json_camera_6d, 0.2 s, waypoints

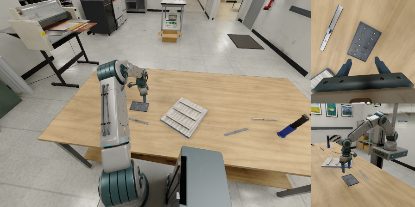R -100 -45 995, 0 69 72, -37 -67 64, 70. Base. Head -80 47. Camera 787, 0 -68 -73
{"arm": {"position": [-0.100, -0.045, 0.995], "rotation": [-0.930, 0.266, -0.252, -0.366, -0.671, 0.644], "gripper": 0.070}, "base": [0.000, 0.000, 0.000], "head": [-1.395, 0.816]}

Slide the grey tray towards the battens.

{"arm": {"position": [-0.101, -0.044, 0.996], "rotation": [-0.935, 0.257, -0.244, -0.354, -0.674, 0.648], "gripper": 0.110}, "base": [0.000, 0.000, 0.000], "head": [-1.395, 0.816]}
